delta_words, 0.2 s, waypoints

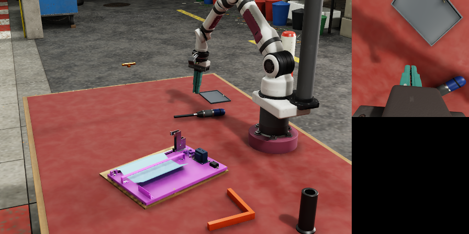R 77 625 1793, -11 99 4, 84 11 -54, 2. Camera 1456, -1 38 92, 100 2 0

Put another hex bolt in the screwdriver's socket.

R left 17 up 2 near 14 tipaway 1 ccw 15 tipleft 1 close 2
